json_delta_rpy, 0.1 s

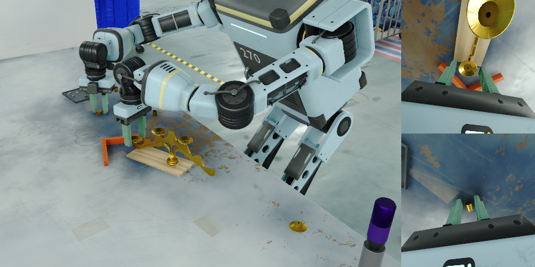R 539 -346 774, 0 0 -100, -74 68 0, 28. L 549 -35 809, 0 -1 -100, 91 41 0, 52. Base. Camera 1000 1012 1442, -48 -73 -48, -84 54 1

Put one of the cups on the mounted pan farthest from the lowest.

{"right": {"grip": 0.08}}
